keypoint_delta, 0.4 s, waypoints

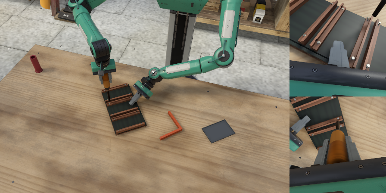R -193 912 856, 0 100 -1, -97 0 -22, 33. L -69 1092 856, -66 51 -55, -64 0 77, 0. Base. Camera 1122, 0 77 64, 100 0 0

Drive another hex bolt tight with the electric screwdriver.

R498502498491500498509500502 L502507498498506506504506499
